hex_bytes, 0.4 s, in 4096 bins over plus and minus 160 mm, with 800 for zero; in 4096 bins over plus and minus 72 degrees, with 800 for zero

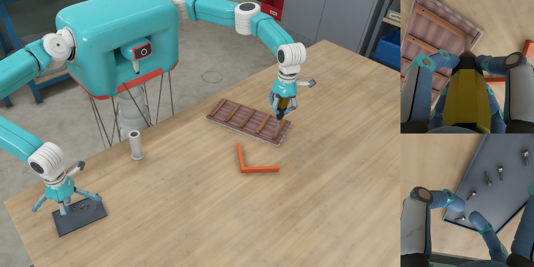R -409 879 622, 1 100 0, 20 0 -98, 12, tips 0 -13 111, 96 0 109, 0 12 111, -96 0 109. L 282 750 938, 0 100 -1, 72 -1 -70, 26, tips 0 21 120, 21 0 121, 0 -19 120, -19 0 120. Base. Camera 903, 0 68 73, 100 0 0

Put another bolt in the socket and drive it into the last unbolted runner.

8258058768037F37F3E738008008008008008008008008008008008007FD7FD804800800800E8780080080080080080080080C800800800800800800800
